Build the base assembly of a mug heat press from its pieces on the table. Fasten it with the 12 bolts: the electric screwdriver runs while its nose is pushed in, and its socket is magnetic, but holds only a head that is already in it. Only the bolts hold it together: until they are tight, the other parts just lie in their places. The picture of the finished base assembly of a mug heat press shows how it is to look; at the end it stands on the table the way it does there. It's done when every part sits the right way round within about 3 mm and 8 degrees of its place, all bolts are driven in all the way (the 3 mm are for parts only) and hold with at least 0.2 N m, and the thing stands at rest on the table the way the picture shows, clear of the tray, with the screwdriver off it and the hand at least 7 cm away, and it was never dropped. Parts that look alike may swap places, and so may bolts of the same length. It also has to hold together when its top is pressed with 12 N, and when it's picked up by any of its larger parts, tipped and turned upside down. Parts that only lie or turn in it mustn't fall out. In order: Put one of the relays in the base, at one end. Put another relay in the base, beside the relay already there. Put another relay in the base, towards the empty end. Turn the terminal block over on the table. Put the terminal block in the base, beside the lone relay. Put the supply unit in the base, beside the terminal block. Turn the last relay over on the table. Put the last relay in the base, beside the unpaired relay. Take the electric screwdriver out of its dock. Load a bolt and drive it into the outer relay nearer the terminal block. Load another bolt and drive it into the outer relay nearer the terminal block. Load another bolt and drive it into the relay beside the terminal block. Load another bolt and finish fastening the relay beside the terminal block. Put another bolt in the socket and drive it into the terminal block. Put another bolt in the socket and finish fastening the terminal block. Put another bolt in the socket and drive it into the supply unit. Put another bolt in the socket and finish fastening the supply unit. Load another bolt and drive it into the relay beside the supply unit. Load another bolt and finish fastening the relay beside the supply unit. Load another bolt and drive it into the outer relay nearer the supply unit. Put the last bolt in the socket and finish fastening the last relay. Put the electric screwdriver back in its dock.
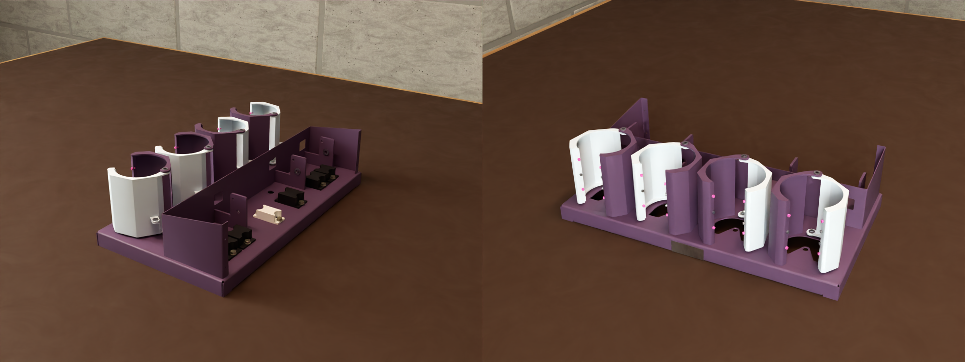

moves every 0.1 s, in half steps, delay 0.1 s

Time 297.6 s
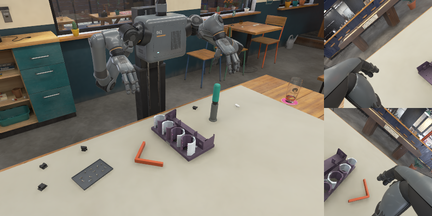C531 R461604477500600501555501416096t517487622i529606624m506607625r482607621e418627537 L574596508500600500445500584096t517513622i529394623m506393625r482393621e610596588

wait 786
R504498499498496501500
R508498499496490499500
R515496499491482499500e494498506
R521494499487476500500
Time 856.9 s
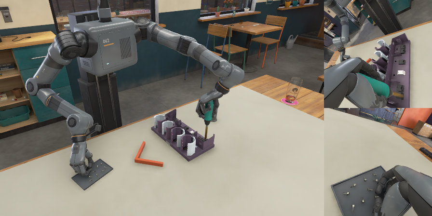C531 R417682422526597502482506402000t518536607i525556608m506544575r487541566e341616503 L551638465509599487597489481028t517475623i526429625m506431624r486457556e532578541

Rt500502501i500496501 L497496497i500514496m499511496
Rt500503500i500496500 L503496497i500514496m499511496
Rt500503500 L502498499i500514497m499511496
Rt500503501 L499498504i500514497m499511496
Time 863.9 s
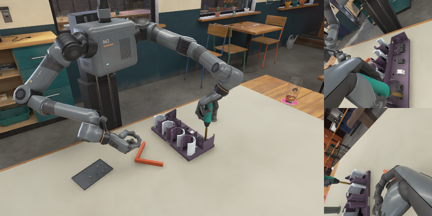C531 R472655446571514569555551434000t517539607i524551608m506544567r487542560e347615471 L551640465509599487597488481028t517475623i526430624m506431624r486457556e531578540

R547506520517488483500 Li500514497m499510497
R532506512511494490500 Li500514496m499511496
R517506507507498495500 L500510500i500514496m499511496
R507504502504498499500 Li500514497m499511497
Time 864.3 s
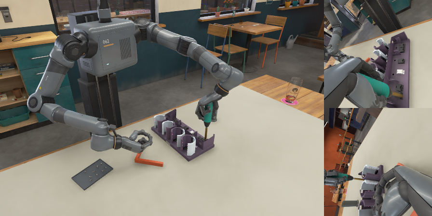C531 R483655451565495575567552446000t517539607i524551608m506544567r487542560e358624472 L551641465509599487597488481028t517475623i526429624m506431624r486457556e531579540

Li500514497m499510497
Li500514497m499510497
Li500514497m499510496
L501510502i500514497m499510496
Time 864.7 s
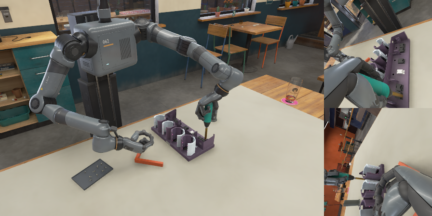C531 R483655451565493576567552448000t517539607i524551608m506544567r487542560e359625472 L551641465509599487597488481028t517475623i526429625m506431624r486457556e531579540

Li500514496m499510496
Li500514496m499510496
Li500514497m499510497
L500510500i500513497m499510497
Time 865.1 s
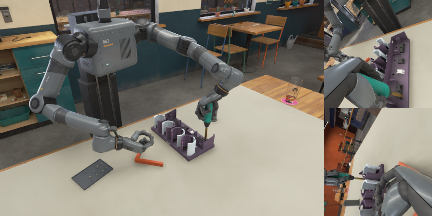C531 R483655451565493576567552447000t517539607i524551608m506544567r487542560e359625471 L551641465509599487597488481028t517475623i526430624m506431624r486457556e531579540

Li500514497m499510497
Li500514497m499510497
Li500514497m499510497
Lt498473491i500515496m499509497
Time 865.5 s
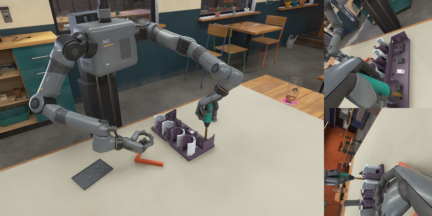C531 R483655451565493576567552447000t517539607i524551608m506544567r487542560e359625472 L551641465509599486597488481028t521475624i526429625m506433624r486457556e531579540

Li500515496m499508497
Rt502502499 Li500514496m499509496
Li500514496m499509496
Li500514497m499510497
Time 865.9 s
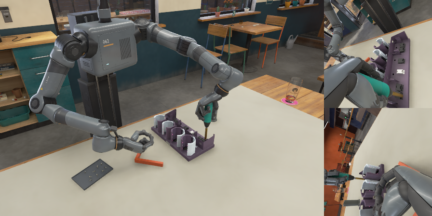C531 R483655451565493576567552447000t518539607i524551608m506544567r487542560e359625472 L551641465509599487597488481028t518475623i526429624m506432624r486457556e531579540

L500506500i500514497m499510497
Rt501502499 L501502502i500514497m499510497
L501498502i500514497m499510497
L500492500t500473491i500514497m499510497
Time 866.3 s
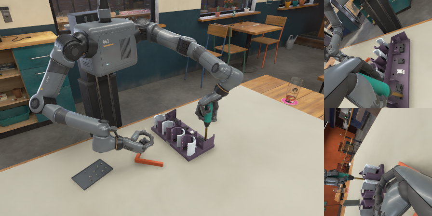C531 R483656451565493576567552447000t518539607i524551608m506544567r487542560e359625472 L551640465509599487597488481028t518475623i526429625m506432624r486457556e531578540

L500482500i500514496m499510496
L500474500i500514496m499510496
R499498503 L500464500i500514496m499511496
L497470503i500514497m499511496
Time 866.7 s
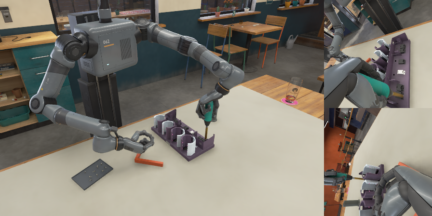C531 R484656451565493576567552448000t518539607i524551608m506544567r487542560e359625471 L552638465509599487597489481028t517475623i526429624m506431624r486457556e532578541

L499480503i500514497m499511496
L500488500i500514497m499511496
Li500514496m499511496
Li500514496m499511496
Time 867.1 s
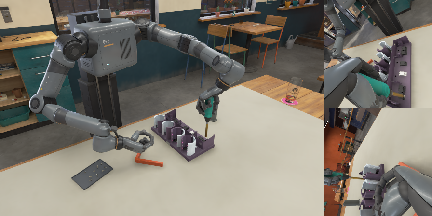C531 R484655451565493576567552447000t518539607i524551608m506544567r487542560e359625472 L551634465509599487597488481028t517475623i526429625m506431624r486457556e533576541

Li500514496m499511496
Li500514496m499511496
Li500514497m499511496
Li500514497m499511496
Li500514497m499511496
Li500514496m499511496
Rt500502499 Li500514496m499511496
Li500514496m499511496
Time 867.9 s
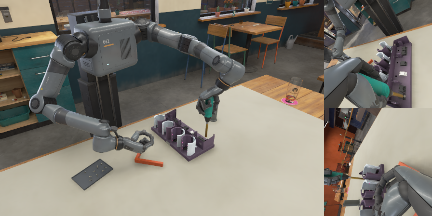C531 R484656451565493576567552447000t518539607i524551608m506544567r487542560e359625472 L551633465509599487597489481028t517475623i526429625m506431624r486457556e533576541

Li500514496m499511496
Li500514497m499511496
Li500514497m499511496
Li500514497m499511496
Lt502473491i500514496m499511496
Li500514496m499511496
Li500514496m499511496
Li500514496m499511496
Li500514497m499511496
Li500514497m499511496
Li500514497m499511496
Li500514496m499511496
Li500514496m499511496
Li500514496m499511496
Li500514496m499511496
Li500514497m499511496
Li500514497m499511496
Li500514497m499511496
Li500514496m499511496
Li500514496m499511496
Li500514496m499511496
Li500514496m499511496
Li500514497m499511496
Li500514497m499511496
Li500514497m499511496
Li500514496m499511496
Li500514496m499511496
Li500514496m499511496
Li500514496m499511496
Li500514497m499511496
Li500514497m499511496
Li500514497m499511496
Li500514496m499511496
Li500514496m499511496
Li500514496m499511496
Li500514496m499511496
Li500514497m499511496
Li500514497m499511496
Li500514497m499511496
Li500514496m499511496
Li500514496m499511496
Li500514496m499511496
Li500514496m499511496
Li500514497m499511496
Li500514497m499511496
L500494500i500514497m499511496
L498486501i500514496m499511496
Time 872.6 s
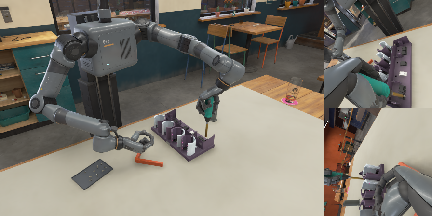C531 R484656451565493576567552447000t518539607i524551608m506544567r487542560e359625472 L551633465509599487597489481028t517475623i526429625m506431624r486457556e533576541

L494472500i500514496m499511496
L483454500500498500500i500514496m499511496
L472438499i500514496m499511496e512476517
L457428498500498500500i500514497m499511496
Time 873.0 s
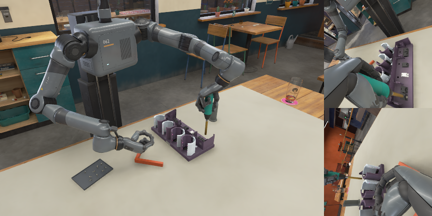C531 R484656451565493576567552448000t518539607i524551608m506544567r487542560e359624472 L549626464509599487598489481028t517475623i526429624m506431624r486457556e534573544

L444424496500496500500i500514497m499511496
L430430495i500514497m499511496
L419436492500496500500i500514496m499511496e508480510
L411446493i500514496m499511496
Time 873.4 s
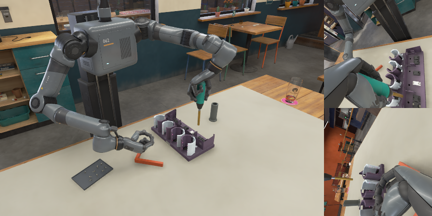C531 R484656451565493576567552448000t518539607i524551608m506544567r487542560e360624472 L538613464510599487598488483028t517475623i526429625m506431624r486457556e536570547

L404456493501496502500t503473491i500514496m499511496
R505500507 L402468492501496502500i500514497m499511496
R512500515 L399480491501496502500i500514497m499511496e496496489
R519498525 L400494493501496502500i500514497m499511496
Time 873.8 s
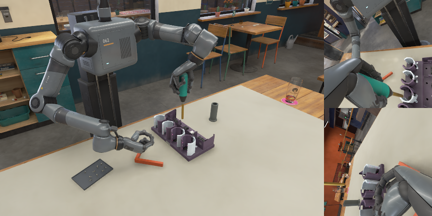C531 R484656451565493576567552448000t518539607i524551608m506544567r487542560e360624472 L518604462511599488598488486028t517475623i526429625m506431624r486457556e537568547

R526498531 L404506493t502473491i500514496m499511496
R529498534 L418516495501498502500i500514496m499511496
R528500533 L437524496500496500500i500514496m499511496
R521500524 L460522499i500514496m499511496
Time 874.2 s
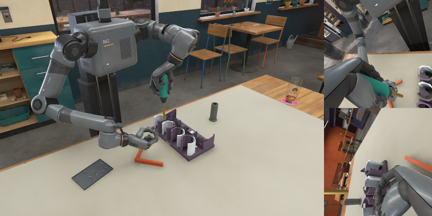C531 R489655458565493576567552448000t518539607i524551608m506544567r487542560e361626472 L498605460510599489599488489028t517475623i526429625m506431624r486457556e535569544

R514500516 L478518499i500514497m499511496
L490510501i500514497m499511496
R501500504 Li500514497m499511496
Li500514496m499511496
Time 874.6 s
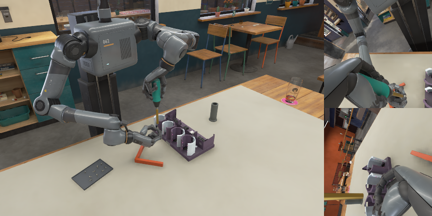C531 R493655461565493576567552448000t518539607i524551608m506544567r487542560e363627472 L492609460511599489599488490028t517475623i526429625m506431624r486457556e534571543

Li500514496m499511496
Li500514496m499511496
Li500514496m499511496
Li500514497m499511496
Li500514497m499511496
Li500514497m499511496
Li500514496m499511496
Li500514496m499511496
Li500514496m499511496
Li500514496m499511496
Li500514497m499511496
Li500514497m499511496
Li500514497m499511496
Li500514496m499511496
Li500514496m499511496
Li500514496m499511496
Li500514496m499511496
Li500514497m499511496
Li500514497m499511496
Li500514497m499511496
Li500514496m499511496
Li500514496m499511496
Li500514496m499511496
Li500514496m499511496
Li500514497m499511496
Li500514497m499511496
Li500514497m499511496
Li500514496m499511496
Li500514496m499511496
Li500514496m499511496
Li500514496m499511496
Li500514497m499511496
Li500514497m499511496
Li500514497m499511496
Li500514496m499511496
Li500514496m499511496
Li500514496m499511496
Li500514496m499511496
Li500514497m499511496
Li500514497m499511496
Li500514497m499511496
Li500514496m499511496
Li500514496m499511496
Li500514496m499511496
Li500514496m499511496
Li500514497m499511496
Li500514497m499511496
Li500514497m499511496
Li500514496m499511496
Li500514496m499511496
Li500514496m499511496
Ri500499500 Li500514496m499511496
L498500501i500514497m499511496
L499506503500498500500i500514497m499511496
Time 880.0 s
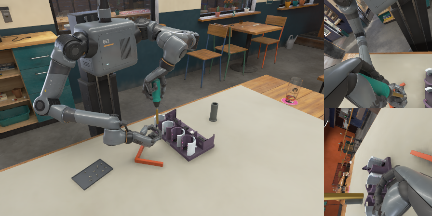C531 R493656461565493576567552447000t518539607i524551608m506544567r487542560e363627472 L492609460511599488599488490028t517475623i526429624m506431624r486457556e534571543

L499512504i500514497m499511496
Ri500498499 L501518504500496500500i500514496m499511496e503504509
L501518504i500514496m499511496
L499514504i500514496m499511496
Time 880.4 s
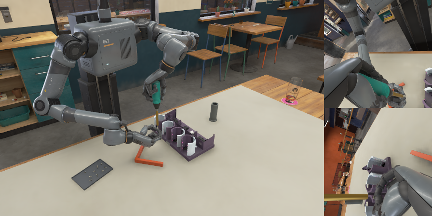C531 R493656461565493576567552447000t518539607i524551609m506544567r487542560e363627472 L492612460511599489599488492028t517475623i526429625m506431624r486457556e535573544

L499510503i500514496m499511496
R500498500 L500504500i500514497m499511496
L500500500i500514497m499511496
L500500500i500514497m499511496
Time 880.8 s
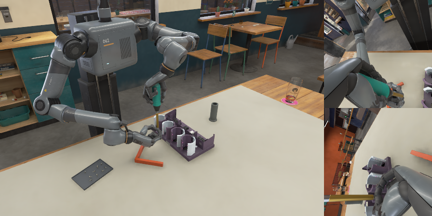C531 R493655461565493576567552448000t518539607i524550609m506544567r487542560e363626472 L492615461511599489599488492028t517475623i526430624m506431624r486457556e535574545

L501500502500496500500i500514496m499511496
L500498506500492500500i500514496m499511496
L499498504500492500500i500514496m499511496
L496498499500492500500i500514497m499511496
